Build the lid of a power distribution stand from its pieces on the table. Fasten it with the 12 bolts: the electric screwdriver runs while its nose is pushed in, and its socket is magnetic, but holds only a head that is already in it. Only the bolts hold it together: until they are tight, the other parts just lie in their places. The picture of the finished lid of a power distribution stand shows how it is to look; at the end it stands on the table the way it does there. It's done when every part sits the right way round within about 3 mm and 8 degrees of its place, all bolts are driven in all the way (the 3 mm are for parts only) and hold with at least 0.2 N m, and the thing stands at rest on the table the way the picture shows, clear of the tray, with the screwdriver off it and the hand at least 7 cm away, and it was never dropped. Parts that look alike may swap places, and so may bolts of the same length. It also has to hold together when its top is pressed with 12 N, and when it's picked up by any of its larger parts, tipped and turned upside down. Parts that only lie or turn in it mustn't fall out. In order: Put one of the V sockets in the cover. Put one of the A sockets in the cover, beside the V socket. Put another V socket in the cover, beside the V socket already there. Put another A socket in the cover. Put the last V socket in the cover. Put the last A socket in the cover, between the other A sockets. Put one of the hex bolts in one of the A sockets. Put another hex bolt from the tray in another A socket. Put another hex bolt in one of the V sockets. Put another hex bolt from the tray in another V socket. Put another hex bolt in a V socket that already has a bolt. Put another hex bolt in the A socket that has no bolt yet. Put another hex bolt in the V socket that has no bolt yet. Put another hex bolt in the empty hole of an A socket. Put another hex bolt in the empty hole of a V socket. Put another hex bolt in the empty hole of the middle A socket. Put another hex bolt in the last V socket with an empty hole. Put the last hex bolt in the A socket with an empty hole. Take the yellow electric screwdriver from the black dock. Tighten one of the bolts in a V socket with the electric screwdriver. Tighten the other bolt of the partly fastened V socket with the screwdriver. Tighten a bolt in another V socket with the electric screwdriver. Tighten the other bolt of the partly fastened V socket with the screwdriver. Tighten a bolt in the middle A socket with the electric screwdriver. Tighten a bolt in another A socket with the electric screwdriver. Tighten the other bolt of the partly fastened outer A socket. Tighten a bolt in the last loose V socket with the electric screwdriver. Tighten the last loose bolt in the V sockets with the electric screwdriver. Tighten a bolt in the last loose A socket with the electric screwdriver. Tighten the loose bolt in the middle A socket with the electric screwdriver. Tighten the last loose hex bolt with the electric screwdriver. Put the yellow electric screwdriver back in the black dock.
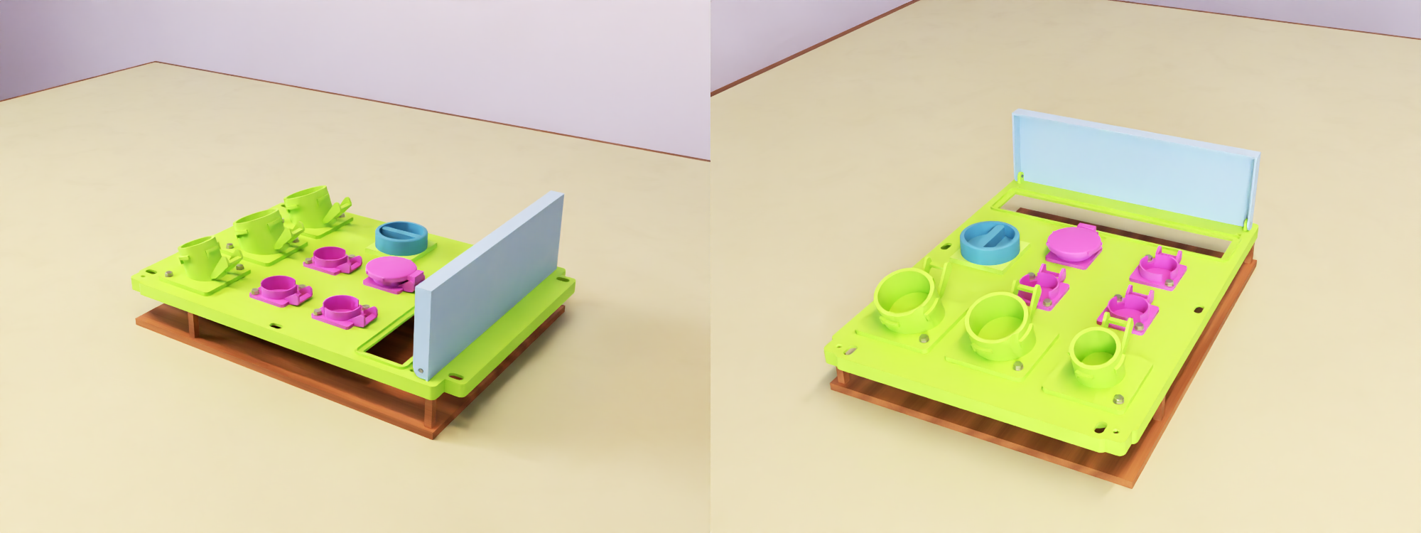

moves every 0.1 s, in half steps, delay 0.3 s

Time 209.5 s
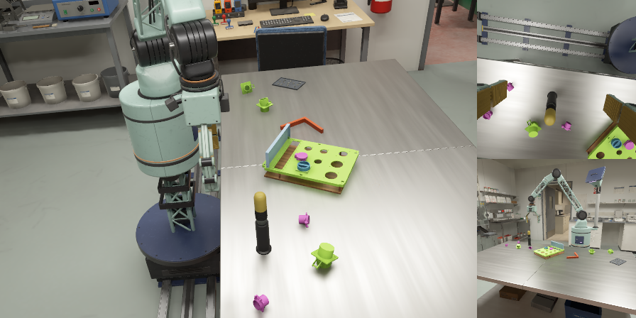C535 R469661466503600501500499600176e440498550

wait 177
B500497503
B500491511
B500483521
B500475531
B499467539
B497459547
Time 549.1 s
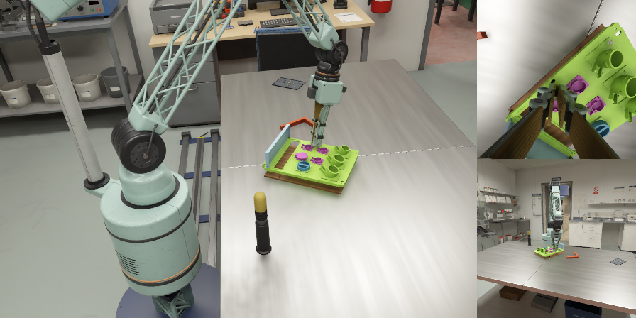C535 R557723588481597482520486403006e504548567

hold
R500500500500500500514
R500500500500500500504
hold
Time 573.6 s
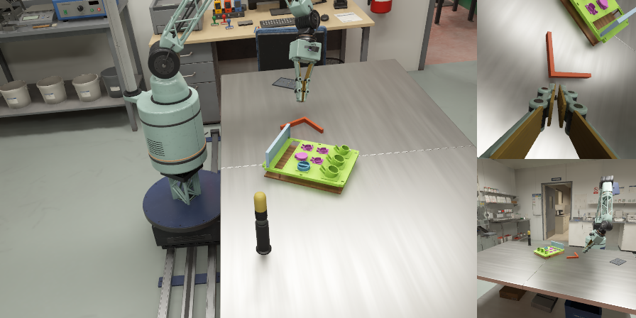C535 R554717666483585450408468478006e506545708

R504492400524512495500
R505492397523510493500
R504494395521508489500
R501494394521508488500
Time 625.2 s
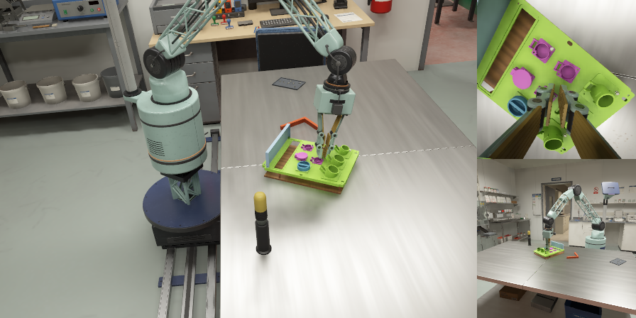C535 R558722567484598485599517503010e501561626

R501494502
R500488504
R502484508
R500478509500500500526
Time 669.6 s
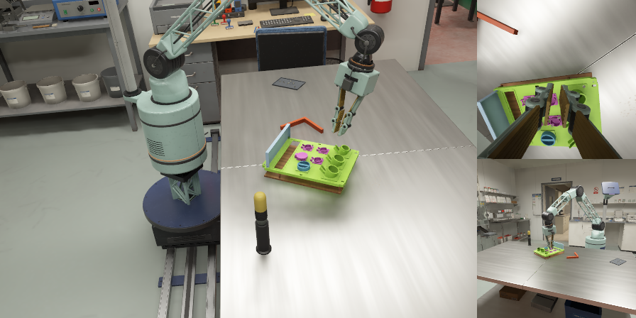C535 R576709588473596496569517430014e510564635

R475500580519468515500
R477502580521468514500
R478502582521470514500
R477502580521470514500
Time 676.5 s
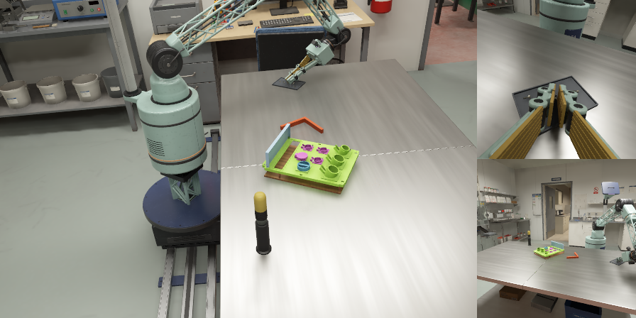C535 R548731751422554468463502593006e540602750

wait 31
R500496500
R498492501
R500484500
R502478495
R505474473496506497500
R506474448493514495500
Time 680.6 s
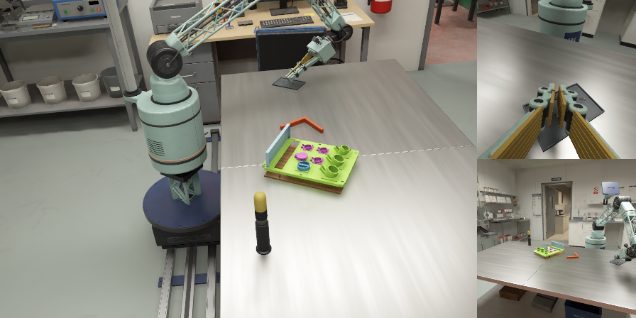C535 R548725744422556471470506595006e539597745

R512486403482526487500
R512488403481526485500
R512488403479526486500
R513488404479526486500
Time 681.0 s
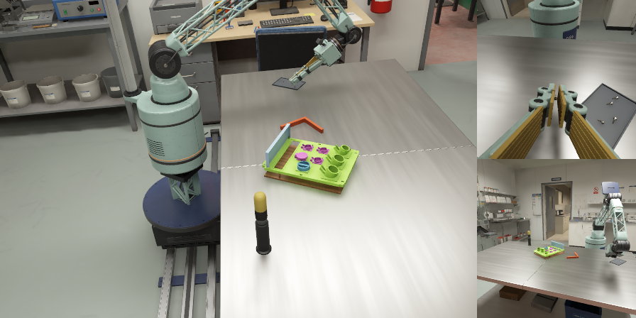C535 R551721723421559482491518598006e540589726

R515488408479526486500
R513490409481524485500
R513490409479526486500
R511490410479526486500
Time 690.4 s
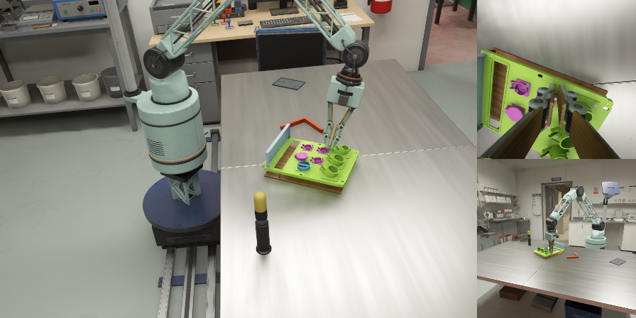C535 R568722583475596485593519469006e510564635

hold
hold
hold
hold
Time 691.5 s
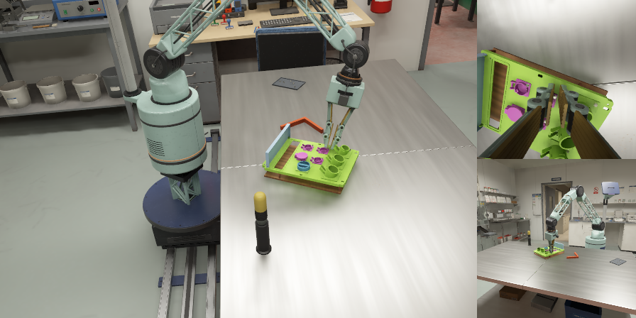C535 R568722583475596486593519469010e510564635

hold
hold
hold
hold
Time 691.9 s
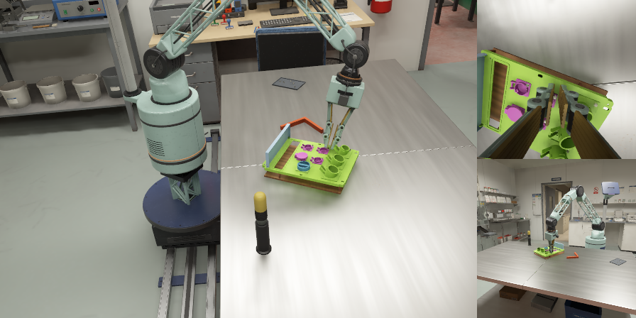C535 R568722583476596486593519469010e510564635

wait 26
R501498502
R502494504
R504486507
R505482511
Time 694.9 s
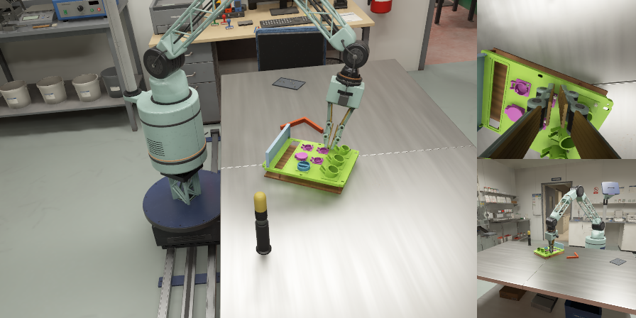C535 R568722583476596486593519469010e510564635

R508478516
R507478523501496502500
R502482548503486505500
R497488575505476511500
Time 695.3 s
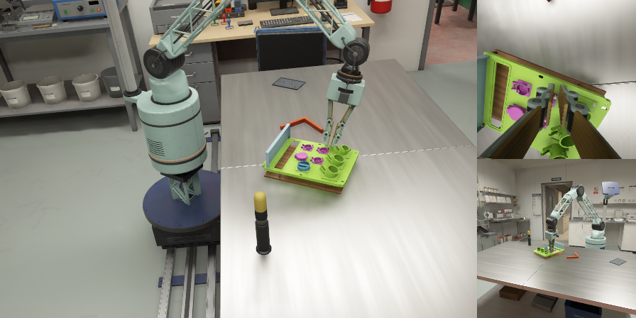C535 R569720584476596486593519469010e510563636

R495494589507470514500
R496496587510468515500
R494500583511468517500
R493500581511470517500
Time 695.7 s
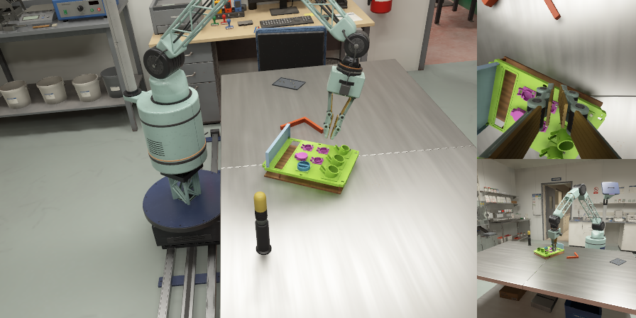C535 R569716594474595485595522478010e510560642

R493502581511470517500
R492504578511468517500
R489504577512468516500
R488502575512468516500
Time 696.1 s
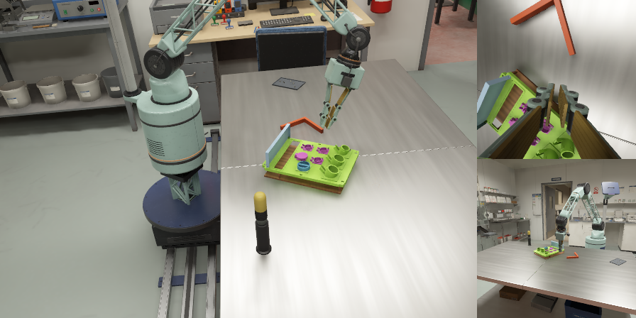C535 R568715611468593483594533502010e514559653

R489498572511470517500
R491500572511470517500
R493502571511470517500
R493504571511468517500
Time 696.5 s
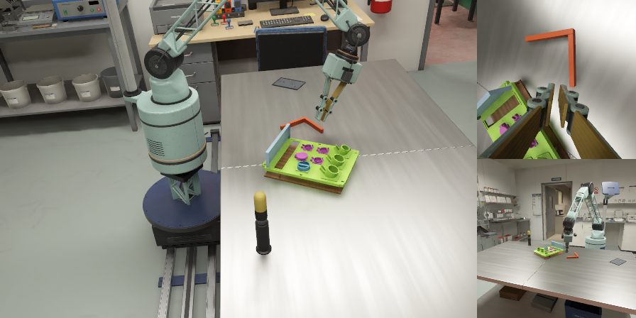C535 R565716627462591481587542527010e517559663

R494506568512468519500
R491504567512470519500
R493504566512470519500
R490502565511470517500
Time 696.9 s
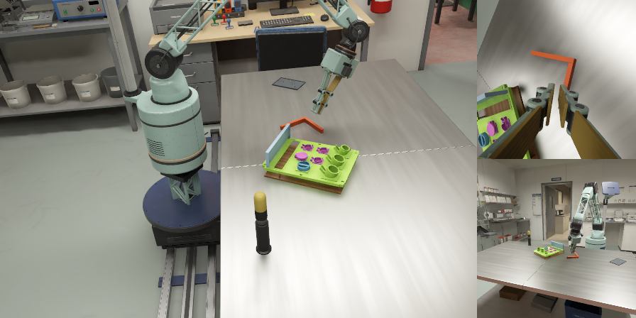C535 R564716641457587477573549548010e521561673

R492502564512470519500
R494502563512470519500
R496504564512470519500
R492504564512470519500
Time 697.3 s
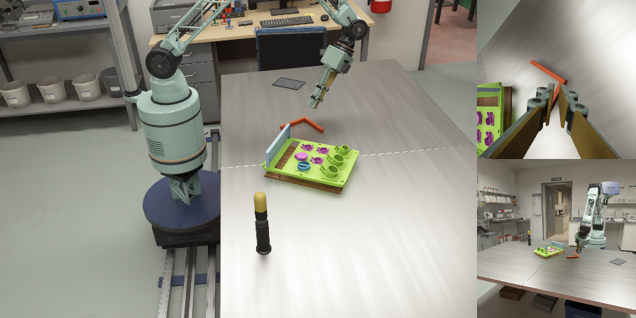C535 R562716655452583473553552567010e524563684

R490504565512470519500
R490502565510470520500
R491502567510470520500
R491504567510472520500
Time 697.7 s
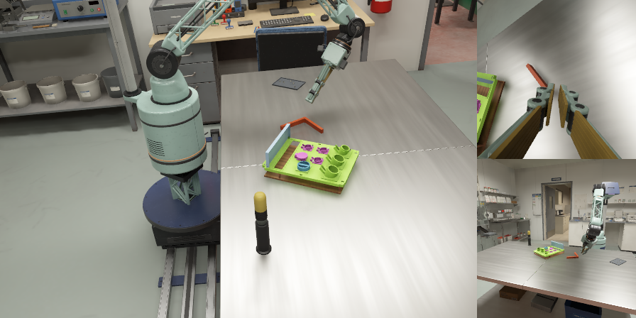C535 R561717668448579468529552580010e527566695

R492506569510472520500
R492504569510472520500
R493504571510470520500
R492504569511470521500
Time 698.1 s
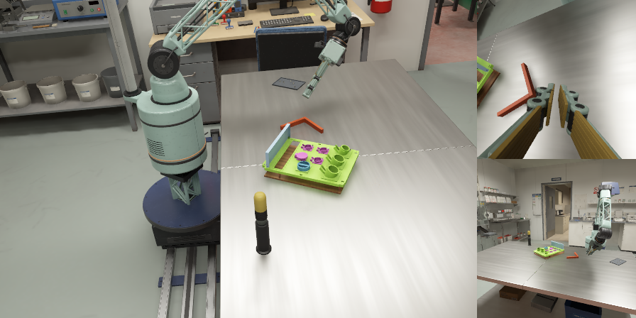C535 R559717681446574461503548587010e530570707

R493506571509472522500
R493506571508472521500
R492504573508472521500
R490504574508472521500
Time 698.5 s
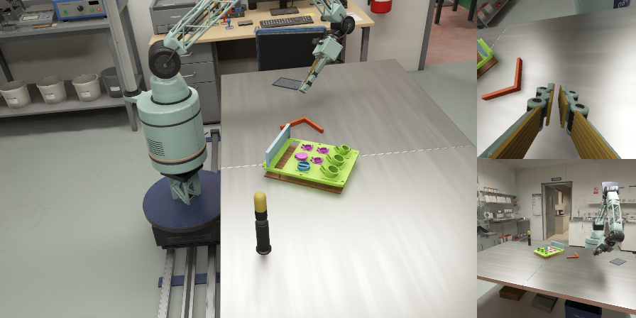C535 R558718696445569453477541588010e531574721

R489506577508472521500
R488506580508472521500
R492506582508472521500
R493508586506472521500
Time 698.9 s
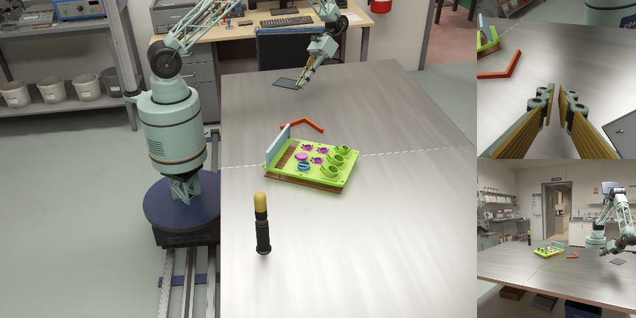C535 R557719711446564445453531583010e531579736

R493510589506472521500
R491510589505472520500
R490512588504472518500
R488516584505476515500
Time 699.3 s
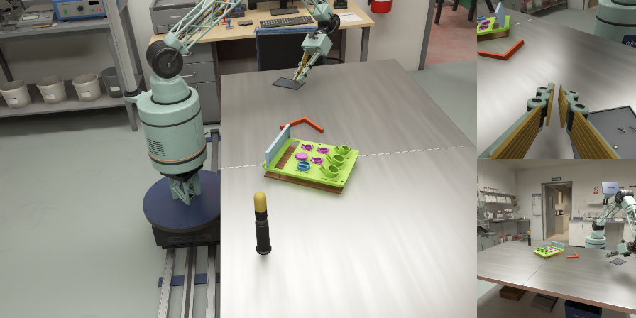C535 R556720728449559437433518572010e529584752

R493524562504484512500
R496530533502492508500
R501528511
R501520502
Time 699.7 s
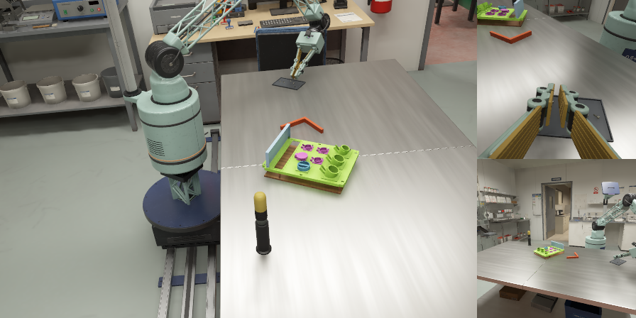C535 R554723747455555430418506557010e524591768

R499514498502500499500
R499512498
R500508500
R500506500
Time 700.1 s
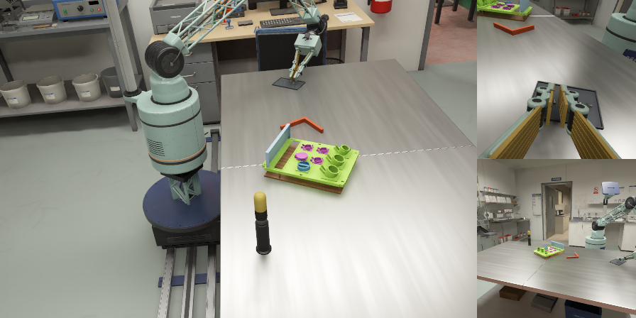C535 R554728751456554428416502553010e525597773

R500504500
R500504500
R500504500
R499504498
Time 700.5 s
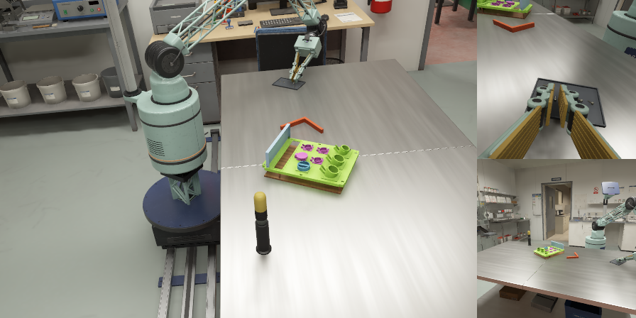C535 R554730751456554428415502553010e525598773

hold
hold
hold
hold
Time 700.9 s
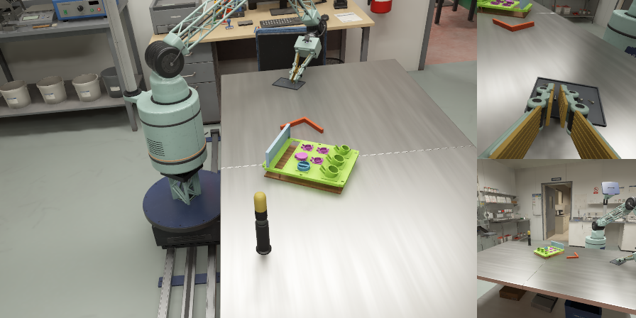C535 R554731751456554428415502553010e525598773

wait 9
R500500500500500500490
hold
hold
hold
hold
hold
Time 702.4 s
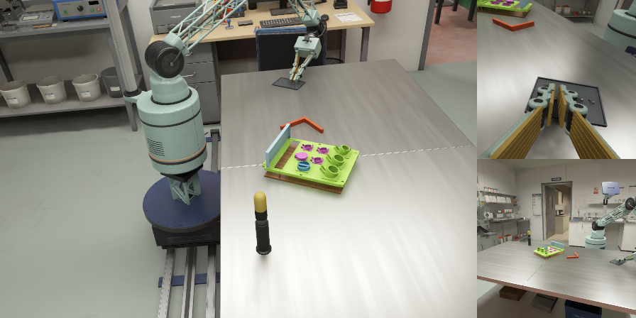C535 R554731751456554428415502553006e526598773

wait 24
R500498500
R500494500
R500488500
R500480500
R500468487502502499500
R500452469504502498500
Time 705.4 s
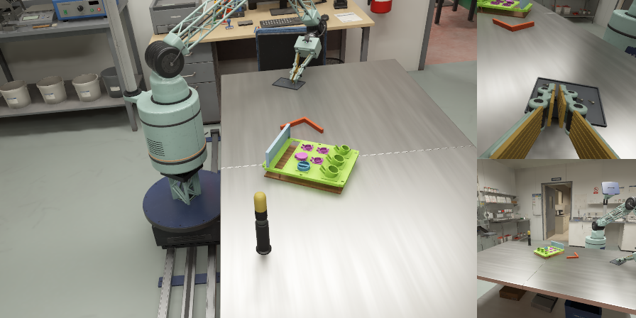C535 R554730751456554428415502553006e525598773

R501448439507504496500
R506452417510506493500
R507464401510508493500
R507472396510506493500
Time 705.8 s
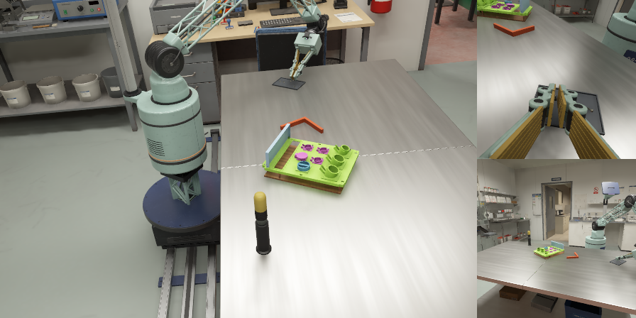C535 R554724748457555429416503554006e524592770

R507478394511506490500
R508480391511506490500
R506482390513506489500
R505484393513506489500
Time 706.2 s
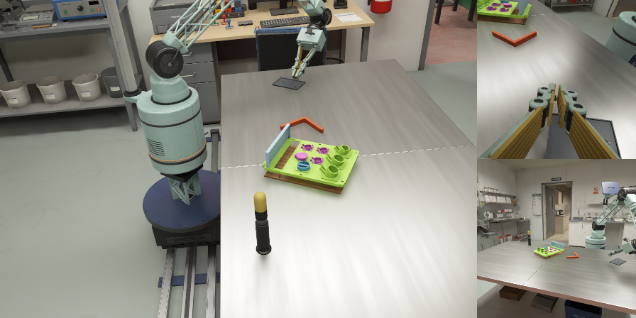C535 R555716729456563436418502558006e522576753

R505484393513506487500
R507486394513506487500
R507488392513506487500
R506492394513506487500
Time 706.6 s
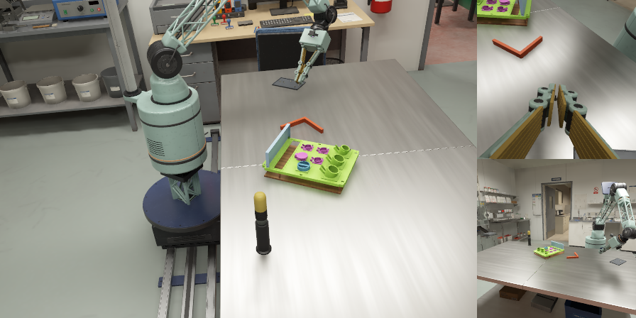C535 R555712706458571444422503562006e520564733

R506492394513506487500
R504490391513508487500
R504488391513508487500
R504490391513506487500
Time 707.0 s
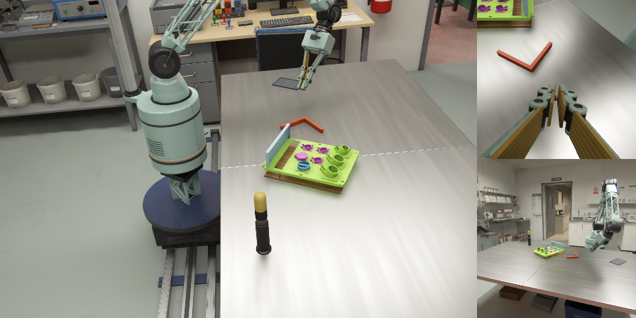C535 R557710683461580454426502567006e515554713

R507490394513506487500
R509492393513508487500
R509492393513508487500
R508492391513508485500
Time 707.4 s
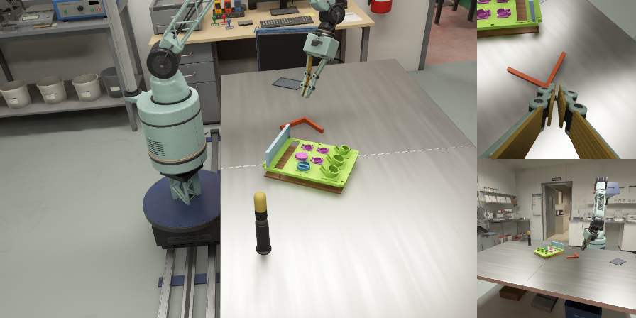C535 R557709660466588466430501572006e509547694

R509490393513508485500
R509492393513508487500
R508492391512506488500
R508492391512506488500
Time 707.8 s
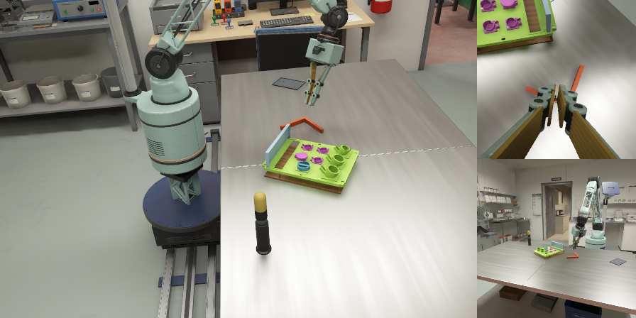C535 R559707638473594478435498576006e503544675

R508494391512508488500
R510496390512508488500
R510500390510506488500
R508500391510506488500
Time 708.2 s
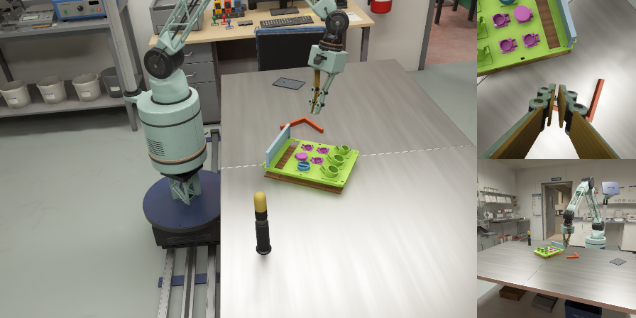C535 R560705615480597490439495579006e498544658

R510504390508506489500
R511510392508506489500
R513518395508506489500
R515524399506506490500
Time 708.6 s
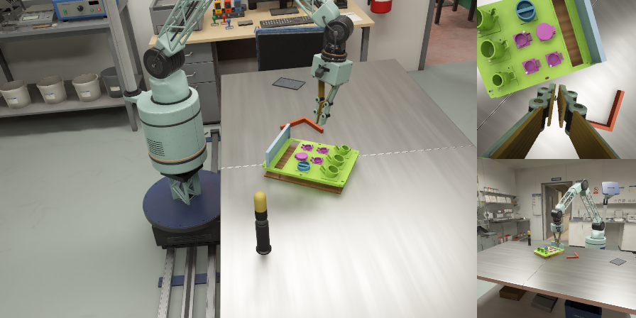C535 R562705592487599500443492582006e495548642

R520534423504504491500
R522540454502502495500
R520540481498502496500
R516532496
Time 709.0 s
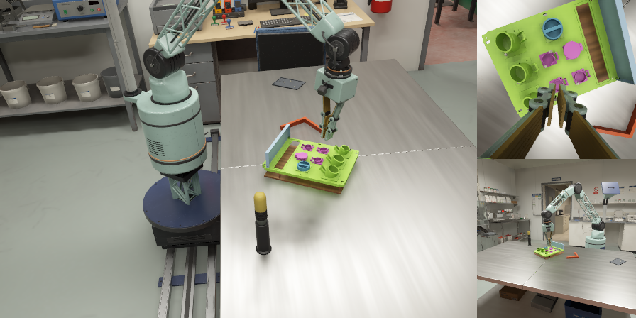C535 R564708570493599509446489583006e495556625

R513522503
R510514502
R504508500
hold
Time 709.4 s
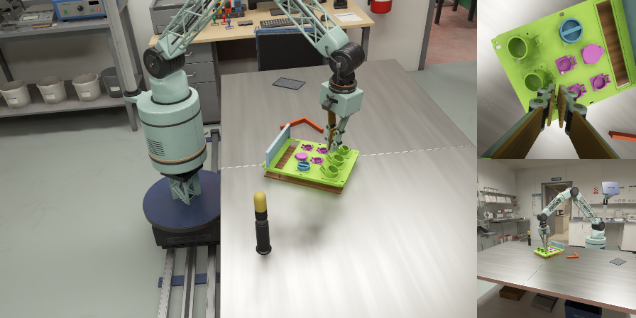C535 R568716563496599510447489584006e499564618

hold
hold
hold
hold
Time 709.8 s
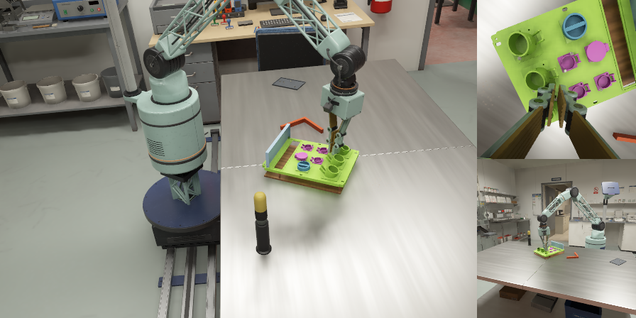C535 R569718563496599510447490584006e500564618

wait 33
R503504501
R504506500
R504508500
R503508501
R502508499
R500508500
